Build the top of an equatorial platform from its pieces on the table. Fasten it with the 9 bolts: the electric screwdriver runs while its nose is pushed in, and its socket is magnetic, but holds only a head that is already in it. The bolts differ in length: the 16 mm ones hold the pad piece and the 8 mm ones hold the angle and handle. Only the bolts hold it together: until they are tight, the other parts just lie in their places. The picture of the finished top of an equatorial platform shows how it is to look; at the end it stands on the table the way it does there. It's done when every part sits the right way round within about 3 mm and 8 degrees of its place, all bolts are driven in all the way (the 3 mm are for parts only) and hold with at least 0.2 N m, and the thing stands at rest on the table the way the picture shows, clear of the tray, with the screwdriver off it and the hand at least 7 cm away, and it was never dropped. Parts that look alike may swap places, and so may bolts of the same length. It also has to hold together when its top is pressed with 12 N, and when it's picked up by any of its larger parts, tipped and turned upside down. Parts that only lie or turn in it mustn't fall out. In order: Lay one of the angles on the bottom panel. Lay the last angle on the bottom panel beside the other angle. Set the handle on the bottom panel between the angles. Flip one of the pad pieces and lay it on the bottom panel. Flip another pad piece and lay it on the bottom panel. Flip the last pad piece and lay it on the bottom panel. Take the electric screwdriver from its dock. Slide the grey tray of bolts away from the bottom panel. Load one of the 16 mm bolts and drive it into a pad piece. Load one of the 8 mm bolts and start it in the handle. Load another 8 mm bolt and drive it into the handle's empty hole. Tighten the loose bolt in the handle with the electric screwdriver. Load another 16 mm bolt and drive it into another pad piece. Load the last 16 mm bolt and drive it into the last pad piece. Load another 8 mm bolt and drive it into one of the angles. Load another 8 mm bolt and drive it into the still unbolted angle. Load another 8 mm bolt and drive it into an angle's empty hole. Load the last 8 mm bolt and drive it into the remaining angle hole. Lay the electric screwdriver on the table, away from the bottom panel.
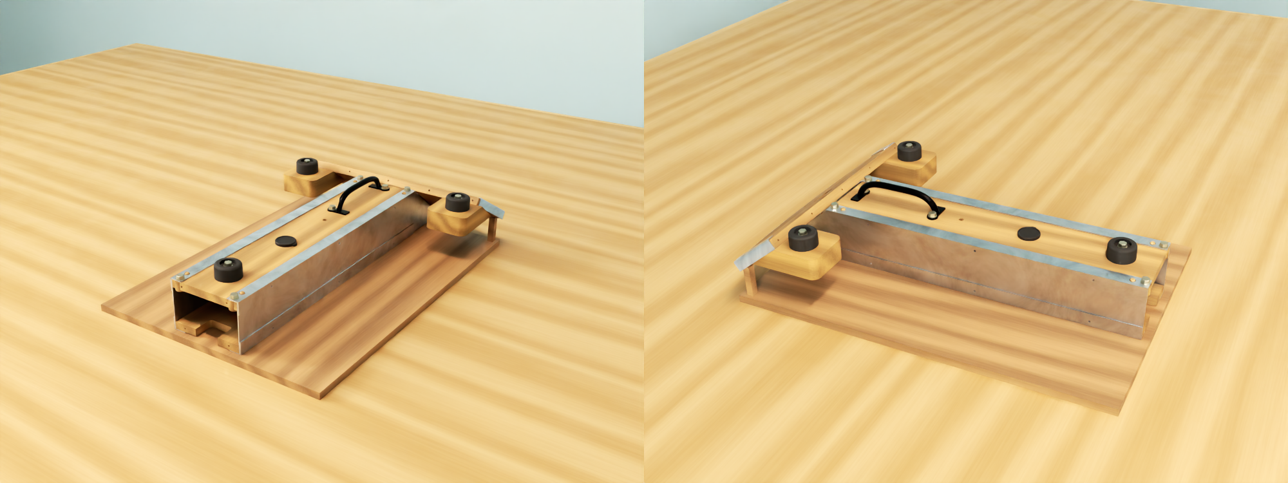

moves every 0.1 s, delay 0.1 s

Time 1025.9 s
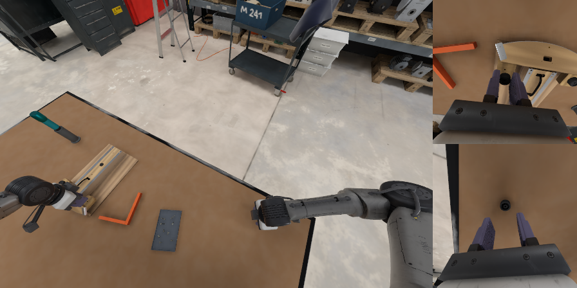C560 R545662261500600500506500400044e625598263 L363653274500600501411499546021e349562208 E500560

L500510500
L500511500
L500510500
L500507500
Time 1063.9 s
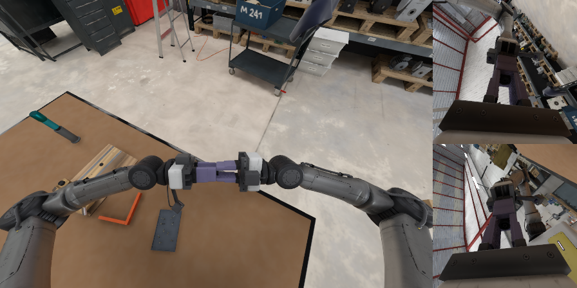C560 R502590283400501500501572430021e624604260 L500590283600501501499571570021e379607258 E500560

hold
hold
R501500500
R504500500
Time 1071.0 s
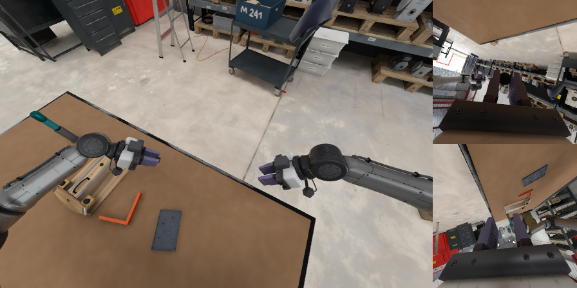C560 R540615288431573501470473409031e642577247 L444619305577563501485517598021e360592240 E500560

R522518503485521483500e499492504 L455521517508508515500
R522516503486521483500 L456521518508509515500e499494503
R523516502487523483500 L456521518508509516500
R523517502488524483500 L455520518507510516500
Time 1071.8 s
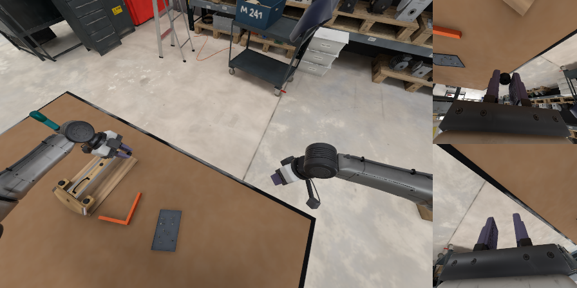C560 R559630291478598501408480466031e641573251 L404637319542591500513494599021e360589242 E500560

R517512502497520487500 L459520517504512515500
R514508501498515490500 L460519517504511515500
R510506500499510493500 L460519518503511515500e508500514
R506504500499507496500 L461518517502511515500
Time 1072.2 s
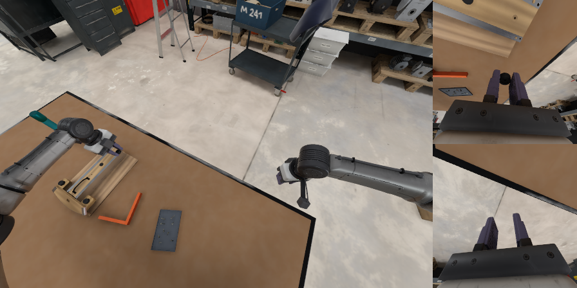C560 R566635292497600500400497494031e639574253 L385645326520598500532493595021e363590246 E500560

R503501501 L466515514502510513500
L474512510502508510500
L483508506501505507500
L490505504501503504500
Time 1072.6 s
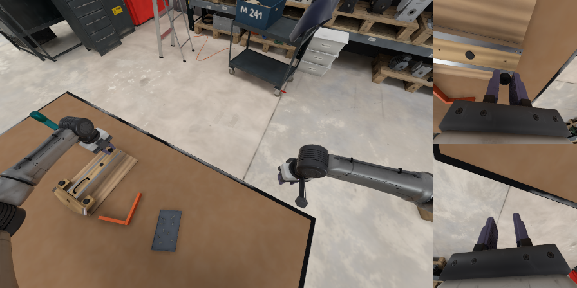C560 R567636292499600500400499498031e639574254 L371651331503600500545498589021e366590251 E500560

R500500500
hold
hold
hold
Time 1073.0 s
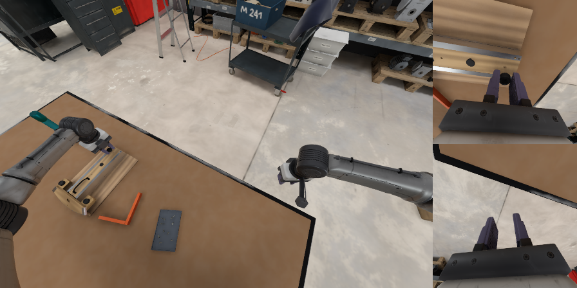C560 R567636292499600500400499498031e639574253 L370652332501600501547499588021e366591252 E500560

L500500500
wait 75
L500501500
L499503500
L499506500
L499510500
L499512501
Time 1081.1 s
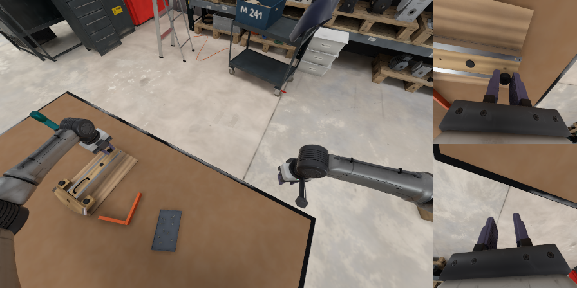C560 R567636292499600500400499498031e639574254 L369653332501600501547499588021e367591252 E500560

L500511501
L500509501
L499507500
L499504500
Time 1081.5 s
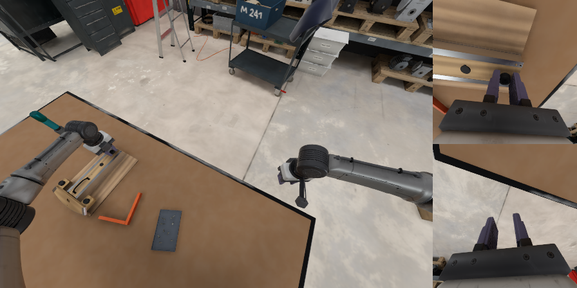C560 R567636292499600500400499498031e639574254 L369658332501600501547499588021e368593253 E500560

hold
L500500500
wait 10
L500500500500500500514
L500500500500500500509
hold
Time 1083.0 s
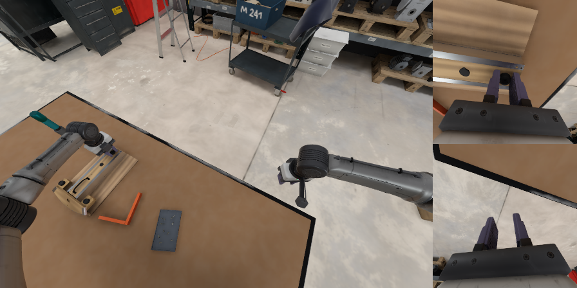C560 R567636292499600500400499498031e639574254 L369659332501600501547499588021e368594253 E500560

hold
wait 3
L500498500
L500495500
L500489500
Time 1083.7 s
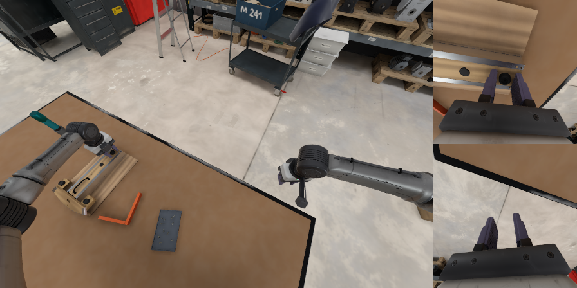C560 R567636292499600500400499498031e639574254 L369659332501600501547499588030e368594253 E500560

L500483501
L500481501
L501481501
L501486500
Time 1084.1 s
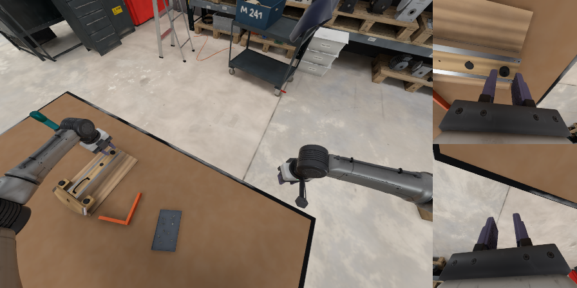C560 R567636292499600500400499498031e639574254 L369652333501600501547499588030e367591252 E500560

L500491499
L499496499
hold
hold
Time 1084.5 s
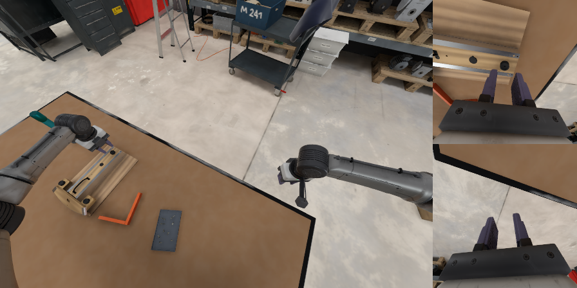C560 R567636292499600500400499498031e639574253 L369648332501600501547499588030e366590252 E500560

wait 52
B501499500
B507496499
B518491497
B530484495
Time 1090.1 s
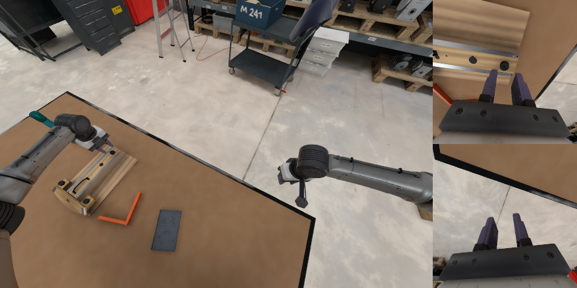C560 R568636292499600499400499498031e639574254 L369648333501600501547499588030e366589253 E500560

B541477493
B549474492
B553473491
R499500501 L499499501500500501500 B552473492
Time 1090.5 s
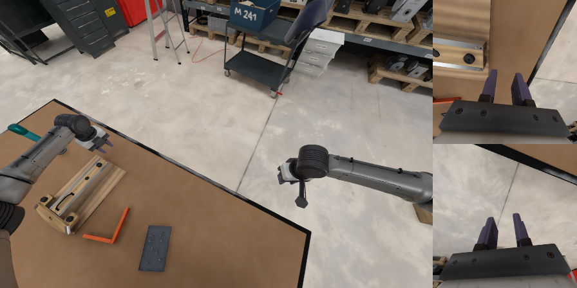C560 R570644294499600500400499499031e641583255 L372656336501600501548499588030e368598256 E500560

B548475492
B540480493
B530485495
B518491497
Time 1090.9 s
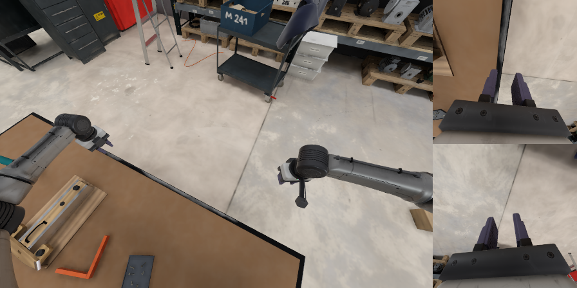C560 R565641296499600500400499499031e636580257 L367653338501600501548499588030e363595257 E500560

hold
hold
hold
hold
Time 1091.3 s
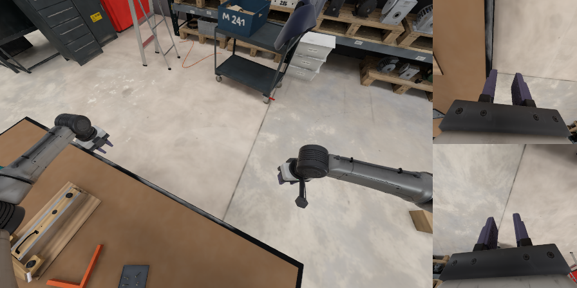C560 R565637290499600500400499498031e637576252 L366649329500600501546499589030e363591249 E500560

hold
hold
hold
hold
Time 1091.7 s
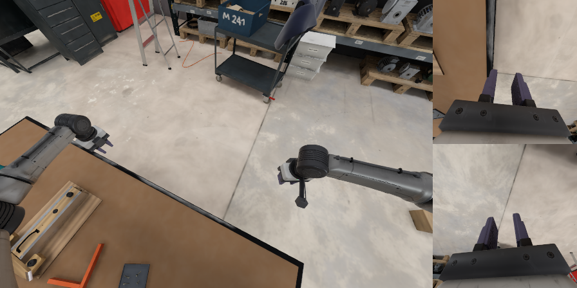C560 R565637291499600500400499498031e637576253 L366649330500600501546499589030e364591249 E500560

hold
hold
hold
hold
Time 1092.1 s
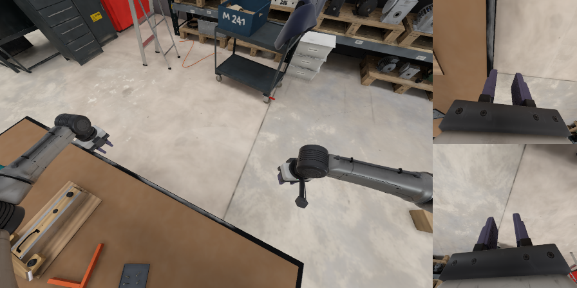C560 R565637291499600500400499498031e637576253 L366649330500600501546499589030e364591249 E500560

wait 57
E509496
E531487
E558477
E574471
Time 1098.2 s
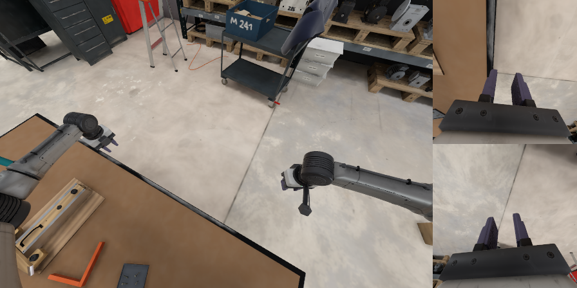C559 R567638287499600500400499502031e637576247 L370649335500600501550499587030e364591255 E504558

E568473
E544482
hold
hold
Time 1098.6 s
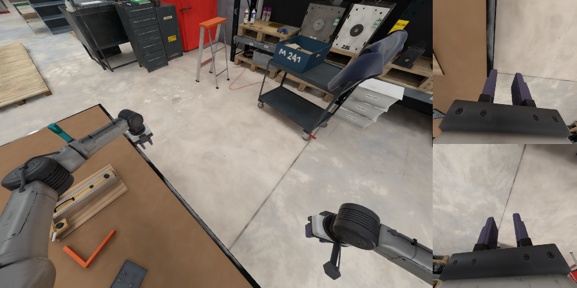C552 R579639266499600500405499531031e633578207 L405651370501600501573499568030e375593295 E519552

hold
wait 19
L500500500500500500530
L499499500501499500500
L496499501502496501500
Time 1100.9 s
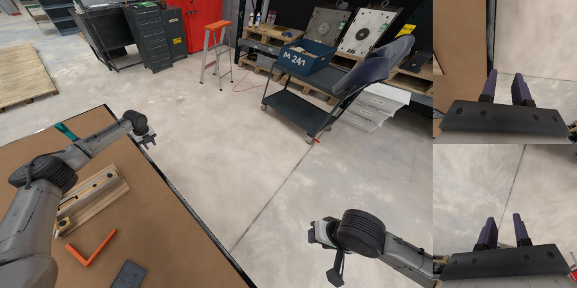C552 R585641265499600500406499533031e639580205 L413653372501600501575499567030e382595297 E520552

L491498500503492502500
L486496499506487503500
L480494498509482504500
L476494498510478505500
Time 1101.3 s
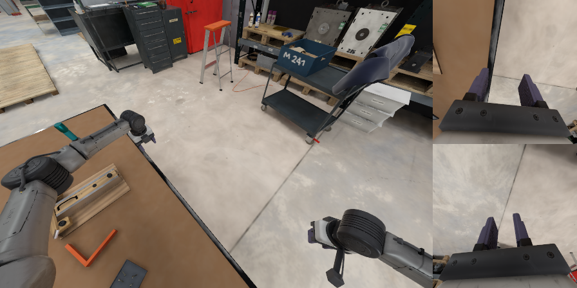C552 R585641265499600500406499533031e639580205 L409652372497600506566497575060e379594295 E520552

L473492498512474504500
L471491499515472504500
L470491498516473503500
L472492498516474502500
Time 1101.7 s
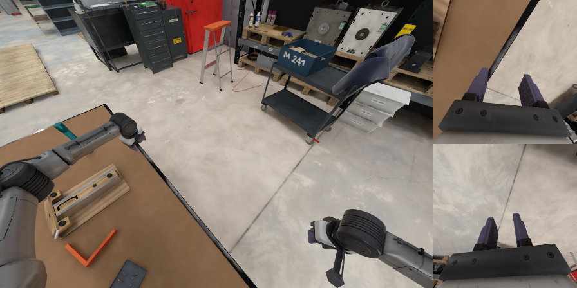C552 R585641265499600500406499533031e639580205 L397649371485596522534484593060e371591288 E520552

L472492498517474501500
L472492499518474499500
L471491499519475498500
L472491499519476498500
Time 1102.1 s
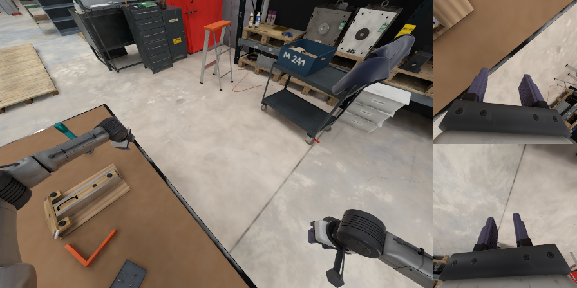C552 R585641265499600500406499533031e639580205 L385645370472588538496460592060e364587281 E520552

L472492498520477497500
L472493498521478496500
L472494499522479495500
L473495501522480494500
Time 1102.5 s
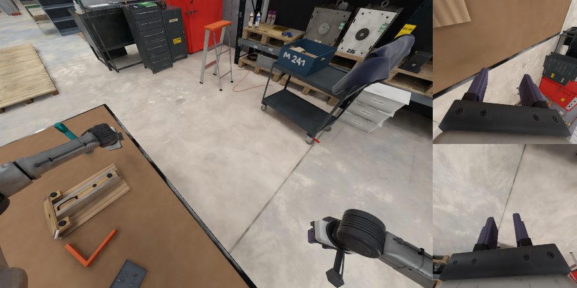C552 R585641265499600500406499533031e639580205 L373642369460576551465436568060e358584275 E520552

L472497500522481493500
L471498498524482492500
L471497496525483491500
L472497496525484491500
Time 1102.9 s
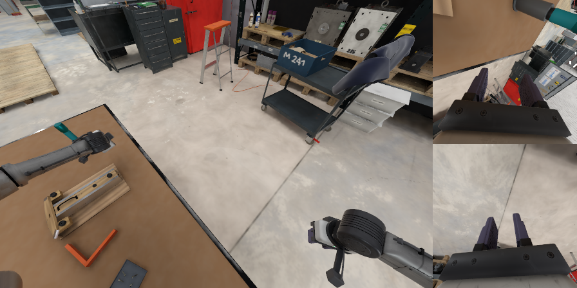C552 R585641265499600500406499533031e639580205 L361640369451561562443424530060e355581270 E520552

L471496497526485490500
L471496497527487489500
L471497496527488489500
L473500496527489489500
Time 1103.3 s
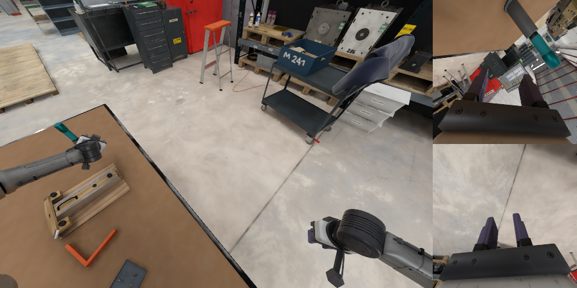C552 R585641265499600500406499533031e639580205 L348639367444543571430431485060e353578267 E520552

L474503496528490488500
L473505496528492487500
L473505496528494487500
L475504496527495488500
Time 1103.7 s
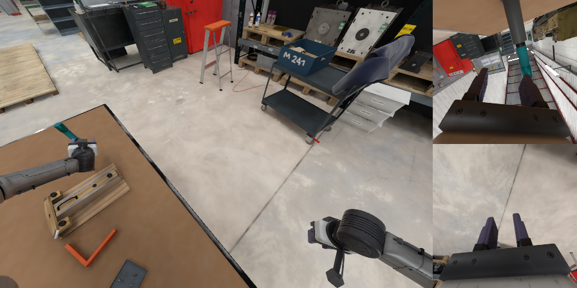C552 R585641265499600500406499533031e639580205 L336640366438522576424458451060e353580266 E520552

L478504496524497489500
L482505497520498491500
L486504498515498493500e504510504
L492503499510499495500
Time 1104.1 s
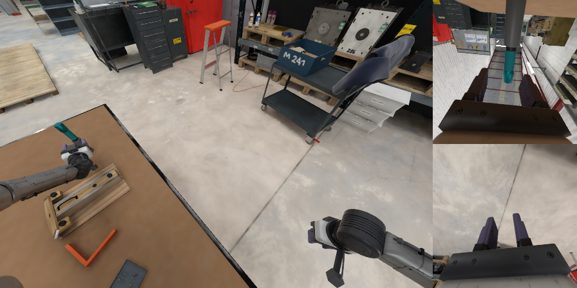C552 R585641265499600500406499533031e639580205 L326642365437504577423491437060e354586267 E520552

L496501500505499498500
hold
L500500500500500500500
L500500500
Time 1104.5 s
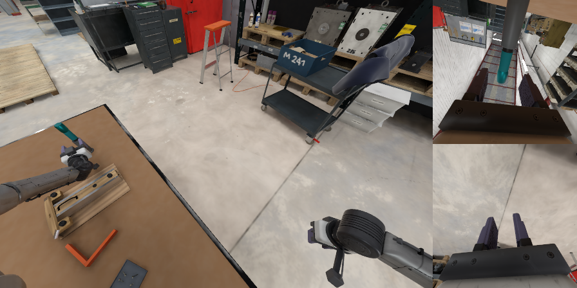C552 R585641265499600500406499533031e639580205 L324643365436500577423500436060e355588268 E520552

hold
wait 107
L499500501500500500495
L497500503
L493501507500500500495
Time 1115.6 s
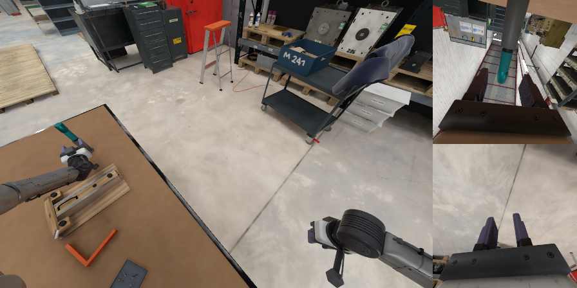C552 R585641265499600500406499533031e639580205 L324643365436500577423500436060e355588268 E520552

L488501513
L485500518500500500494
L483500520
L484499519
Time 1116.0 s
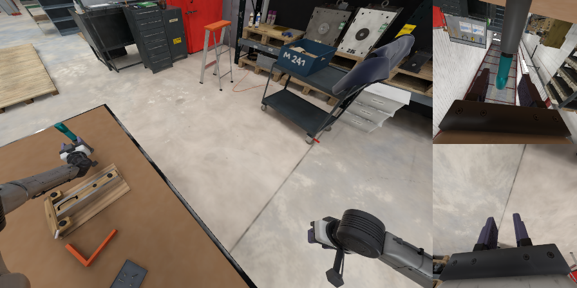C552 R585641265499600500406499533031e639580205 L319643370436500577423500436055e358593270 E520552

L486499515
L489500512
L491500511
L492500511
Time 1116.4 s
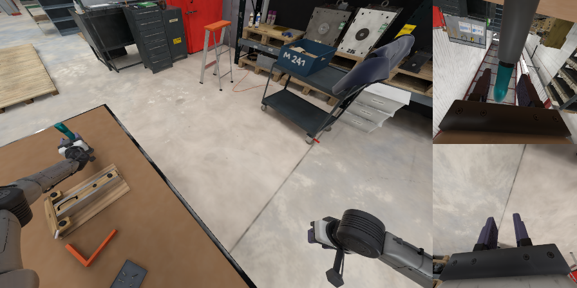C552 R585641265499600500406499533031e639580205 L313643377436500577423500436050e363599275 E520552

L492500512
L492500511
L494500507
L497500503
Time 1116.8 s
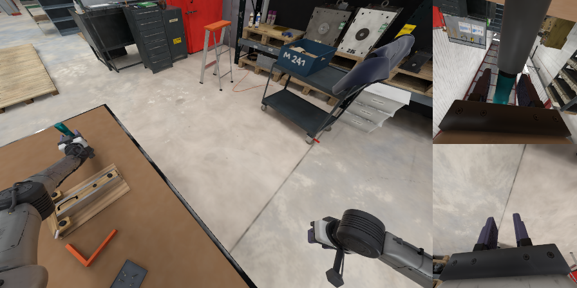C552 R585641265499600500406499533031e639580205 L309643382436500577423500436050e370604282 E520552

L498500501
hold
hold
L501500500
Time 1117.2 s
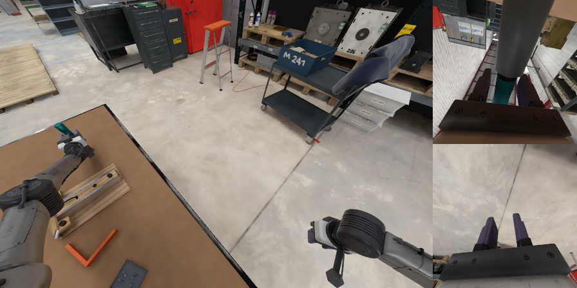C552 R585641265499600500406499533031e639580205 L308643383436500577423500436050e373605284 E520552

hold
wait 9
L500500500500500500460
L500500500500500500460
L500500500500500500460
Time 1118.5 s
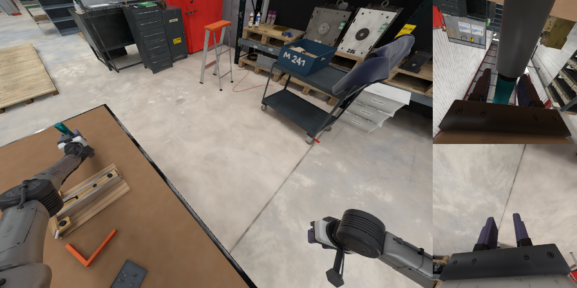C552 R585641265499600500406499533031e639580205 L308643383436500577423500436050e373605284 E520552

hold
L500500500500500500460
L500500500500500500467
hold
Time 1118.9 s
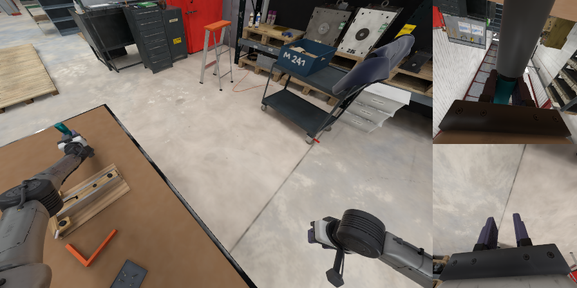C552 R585641265499600500406499533031e639580205 L308643383436500577423500436029e373605284 E520552

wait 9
R500497500 L500497500
R500490500e500491500 L500490500e499489501
R500483500e500482500 L500482500e501481502
R500481501e500479500 L499478501e501479501
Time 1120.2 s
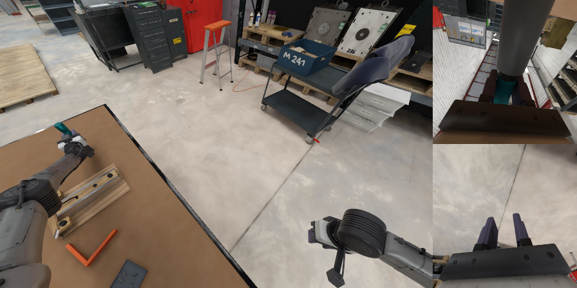C552 R585640265499600500406499533031e639579205 L308642383436500577423500436029e372604284 E520552

R500485501 L499484501e500484500
R500492500 L499491500
hold
hold
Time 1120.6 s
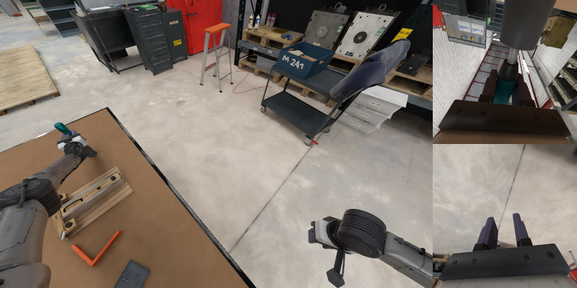C551 R587644268499600500405499531031e642583208 L309646381435500576424500435029e374607283 E520552

hold
hold
L500499500
hold
hold
